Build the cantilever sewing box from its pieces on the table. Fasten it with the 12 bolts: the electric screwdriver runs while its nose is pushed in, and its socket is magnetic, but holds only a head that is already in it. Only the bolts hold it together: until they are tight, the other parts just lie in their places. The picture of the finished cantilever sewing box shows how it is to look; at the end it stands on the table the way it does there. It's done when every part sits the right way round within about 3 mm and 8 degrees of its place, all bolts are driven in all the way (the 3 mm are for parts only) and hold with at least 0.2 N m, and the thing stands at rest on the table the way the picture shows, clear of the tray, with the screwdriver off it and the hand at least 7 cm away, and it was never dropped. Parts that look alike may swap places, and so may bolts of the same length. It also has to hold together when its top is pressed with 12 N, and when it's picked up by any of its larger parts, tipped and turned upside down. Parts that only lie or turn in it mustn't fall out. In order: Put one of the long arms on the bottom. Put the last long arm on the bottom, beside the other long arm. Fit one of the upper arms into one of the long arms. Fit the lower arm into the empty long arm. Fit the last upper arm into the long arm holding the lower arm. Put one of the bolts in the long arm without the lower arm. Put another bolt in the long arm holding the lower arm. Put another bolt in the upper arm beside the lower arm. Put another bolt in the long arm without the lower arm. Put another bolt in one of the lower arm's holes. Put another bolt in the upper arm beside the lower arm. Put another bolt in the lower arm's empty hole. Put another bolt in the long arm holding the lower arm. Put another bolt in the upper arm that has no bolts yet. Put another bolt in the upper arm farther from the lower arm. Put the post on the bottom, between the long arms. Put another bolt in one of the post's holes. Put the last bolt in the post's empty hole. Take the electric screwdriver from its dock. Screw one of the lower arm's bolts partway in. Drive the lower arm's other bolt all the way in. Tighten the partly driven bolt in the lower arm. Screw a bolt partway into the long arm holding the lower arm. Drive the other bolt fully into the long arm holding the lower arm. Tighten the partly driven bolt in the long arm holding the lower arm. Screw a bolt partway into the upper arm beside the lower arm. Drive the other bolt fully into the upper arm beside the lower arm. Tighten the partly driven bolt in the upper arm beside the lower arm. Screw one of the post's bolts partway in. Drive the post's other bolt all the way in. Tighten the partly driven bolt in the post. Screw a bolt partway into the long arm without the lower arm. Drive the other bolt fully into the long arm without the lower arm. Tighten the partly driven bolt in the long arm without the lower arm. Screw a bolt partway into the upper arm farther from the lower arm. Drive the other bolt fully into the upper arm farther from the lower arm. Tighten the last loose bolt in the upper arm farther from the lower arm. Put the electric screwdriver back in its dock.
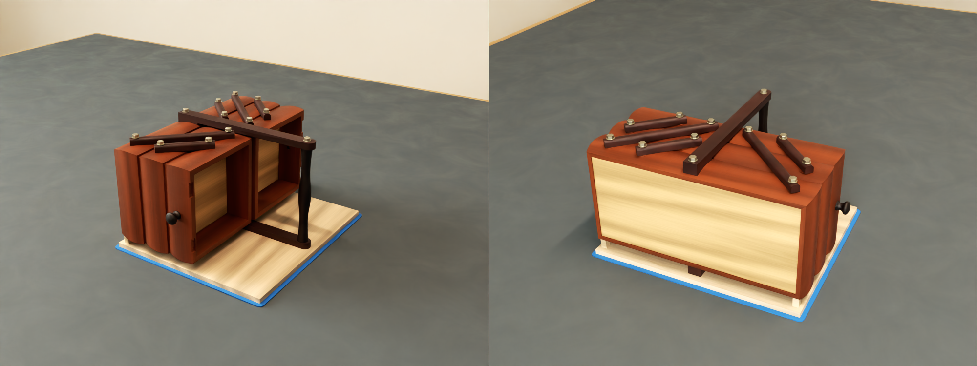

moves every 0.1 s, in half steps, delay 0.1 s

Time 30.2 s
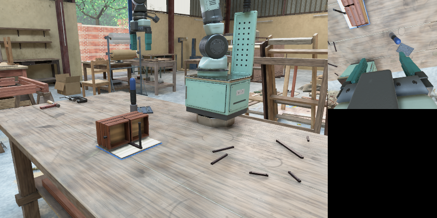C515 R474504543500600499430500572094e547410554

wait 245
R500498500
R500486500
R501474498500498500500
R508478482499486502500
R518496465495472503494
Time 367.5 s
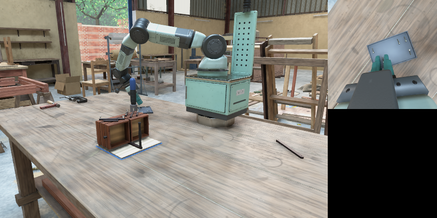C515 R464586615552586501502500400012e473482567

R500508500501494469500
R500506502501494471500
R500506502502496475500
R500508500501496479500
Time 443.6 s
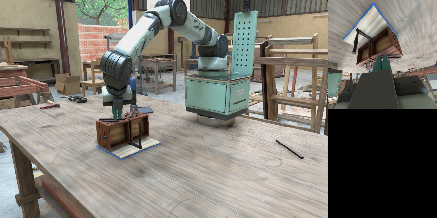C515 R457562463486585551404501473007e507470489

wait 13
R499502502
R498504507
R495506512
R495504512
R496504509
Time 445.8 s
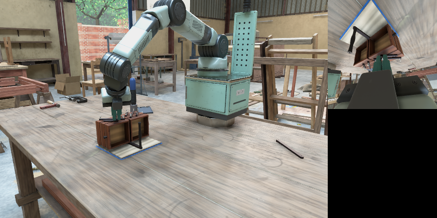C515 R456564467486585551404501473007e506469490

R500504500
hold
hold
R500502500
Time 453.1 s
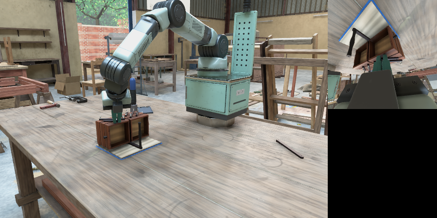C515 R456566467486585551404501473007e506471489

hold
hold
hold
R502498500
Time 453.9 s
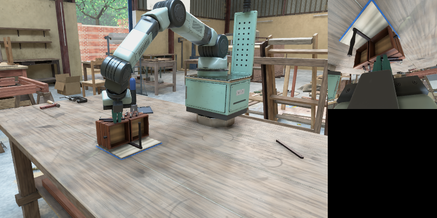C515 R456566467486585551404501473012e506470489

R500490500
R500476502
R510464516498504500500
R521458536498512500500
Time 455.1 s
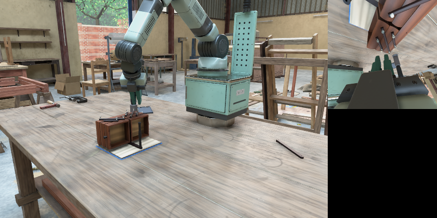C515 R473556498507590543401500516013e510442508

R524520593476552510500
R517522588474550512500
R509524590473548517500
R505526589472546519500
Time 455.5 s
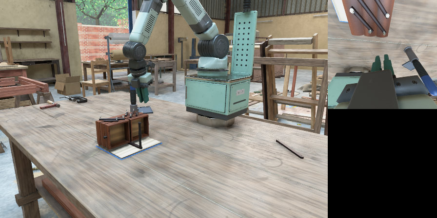C515 R479560517512597523414499551013e508433523

R499526591473542523500
R493526592474540527500
R487526592475538531500
R483528591475536533500
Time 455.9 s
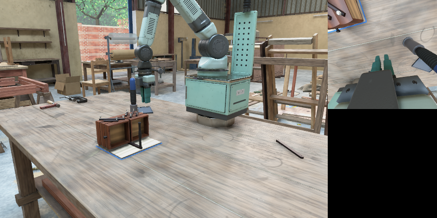C515 R479566537500600501435499576013e505430542

R482528595476532537500
R479526600476530539500
R477524602479526540500
R476522598481524542500
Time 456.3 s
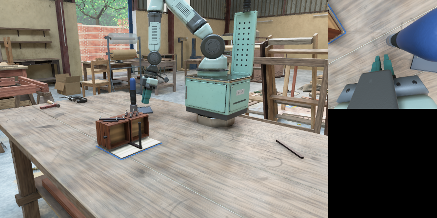C515 R475572557473595487455499589013e500435574

R477522594483520541500
R478520588485516541500
R478518581488512536500
R481518575490510533500
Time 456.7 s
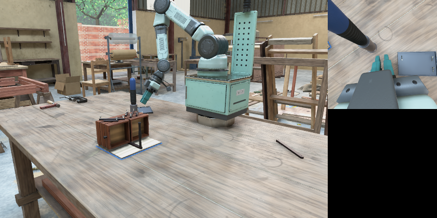C515 R470576577444581482469500595013e505449606

R482522564492506529500
R486528555493504522500
R492534535495504514500
R498540517498502507500
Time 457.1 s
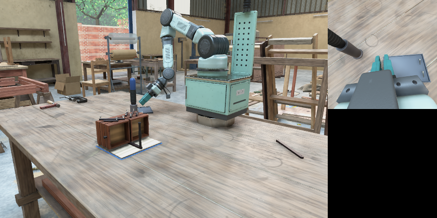C515 R466581591428567481474500597013e513463624

R499538504
R500532502
R500522500
R500514500
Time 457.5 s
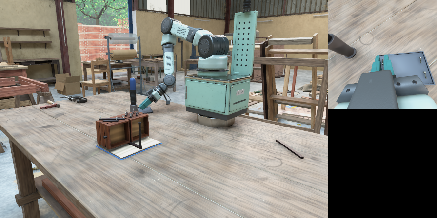C515 R466588593426564480475500597013e513473628

R500510502
hold
R499500504
R497498505
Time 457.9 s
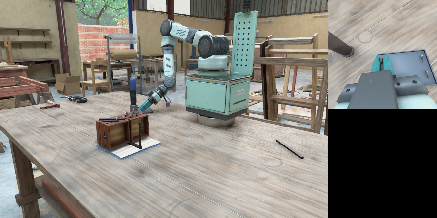C515 R466591593426564481475500597013e512475629

R497498505
R499500504
R499500504
R499500504
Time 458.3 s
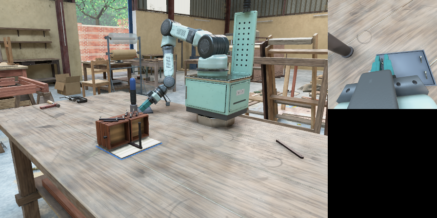C515 R465590594426564481475500597013e512475629

R498500507
hold
R500494502
R501486498501498496500
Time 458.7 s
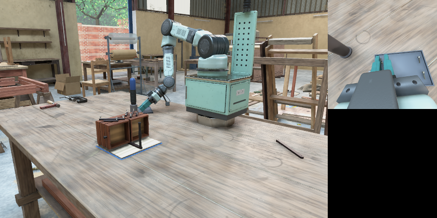C515 R465590595426564481475500597013e513474629

R499484496505494486500
R497488497509490477500
R499492496510488473500
R499494496510488473500
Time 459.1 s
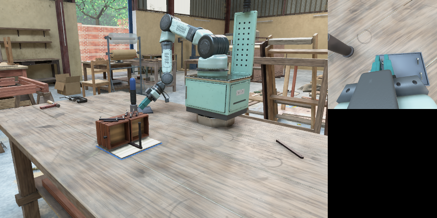C515 R465588594433571480471499596013e511467624

R499494496508490475500
R500494498507492478500
R500496498506492482500
R500496498505494486500
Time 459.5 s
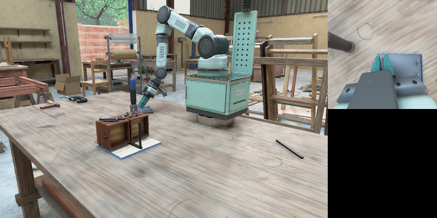C515 R465586594448583480464500593013e507457616

R500498500503496489500
R500498500504496493500
R500500500503498495500
hold
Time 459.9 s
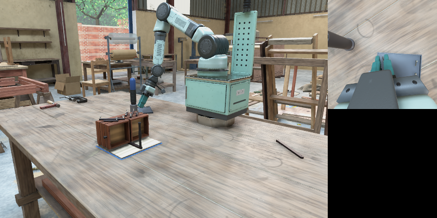C515 R465586594456588481460500592013e506455613

R500500500
hold
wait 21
R500502500497500505500
R500504500495500512500
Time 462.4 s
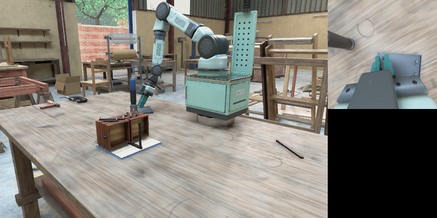C515 R465586593457588481460500592013e506454612

R500506500491500521500
R500508500488500526500
R500508500488502528500
R500506500488502528500
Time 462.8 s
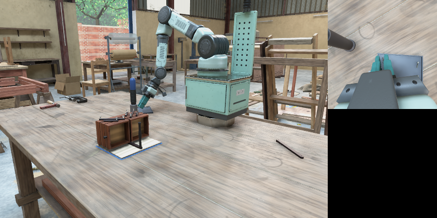C515 R465587594446581476460500592013e510460620

R502506501490500525500
R502508501491500523500
R502512500494500516500
R502516500496502509500
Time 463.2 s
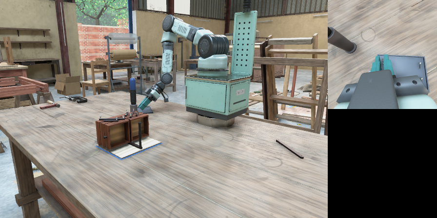C515 R465589594432568471461500592013e516470629

R500516500
R500512500
R500506500
R500504500
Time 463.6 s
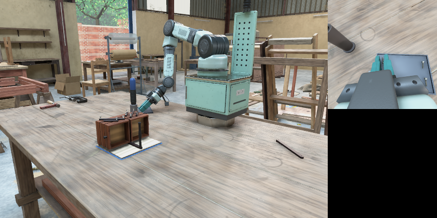C515 R465592594429564471462500592013e516475632

R500504500
hold
R500502500500500500496
hold
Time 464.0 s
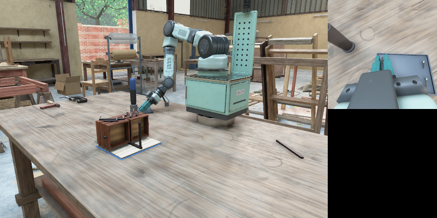C515 R465592594429564471462500592013e516476632

R500502500500500500497
hold
hold
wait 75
R500496502
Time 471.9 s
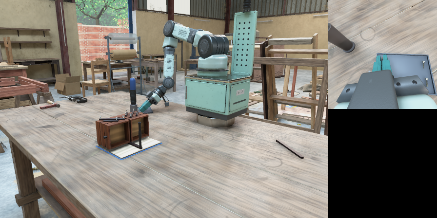C515 R465592594429564471462500592007e516476632

R500482502
R502464489501498496500
R502450473505498488500
R508454447509496477500
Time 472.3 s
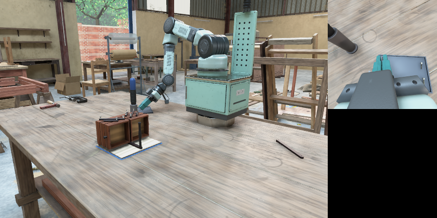C515 R466587592430566471461500592007e517472631

R513462419515492468500
R520470403520488462500
R525470399521486460500
R529468400522484462500
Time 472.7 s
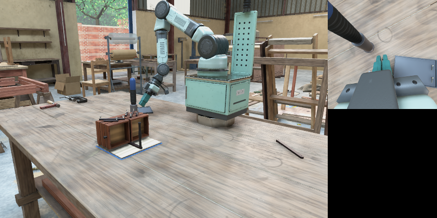C515 R469579576449583475455499589007e505453610

R535464399522482462500
R540464402522480464500
R541462404525476465500
R543460407526474465500
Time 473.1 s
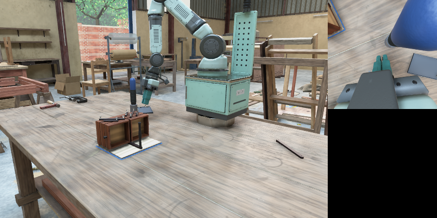C515 R476572555476596485443499582007e499436576

R542456412527472467500
R540454410529466468500
R535454415530462472500
R526452411533458474500
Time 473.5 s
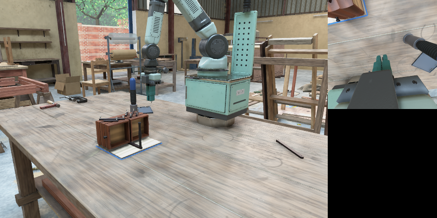C515 R485563536501600502426499568007e508427545

R514454414532456478500
R496460417531454482500
R477466413529452485500
R458474409528452489500
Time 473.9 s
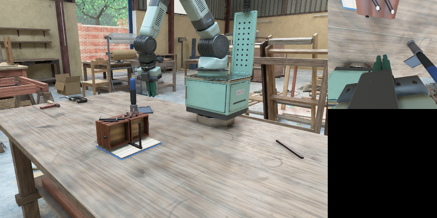C515 R487553518511596527408499540007e516426527

R446482412525456492500
R437488410519460495500
R430494414514464499500
R428502416510468500500
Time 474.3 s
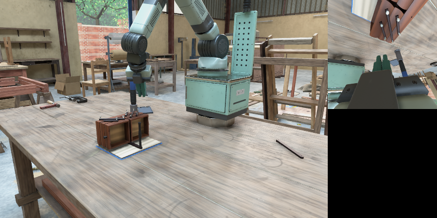C515 R476549499505590544401500510007e513435513

R426506417508470500500
R431508418506474501500
R434510421504476501500
R439510426504478501500
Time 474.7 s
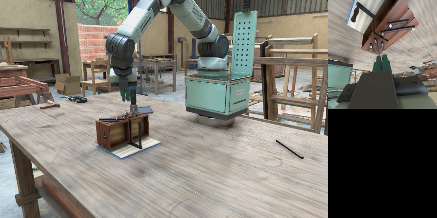C515 R461550481496587549400501490007e508448502

R442512432504480501500
R449514440502484501500
R454518447500486502500
R466524461500488502500
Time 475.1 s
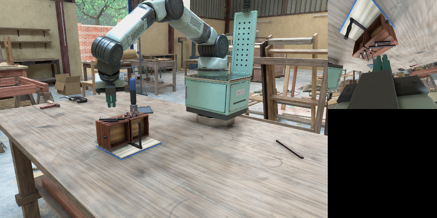C515 R450552468489585551403501477007e504464494

R480534476
R489536490
R495532497
R498526500500498500500
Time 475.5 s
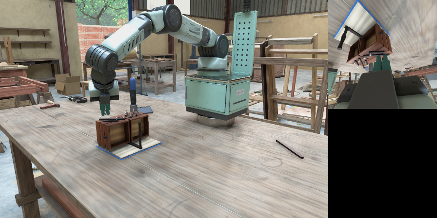C515 R446559463486585551404500473007e502475491

R500518500
R500512500
hold
hold
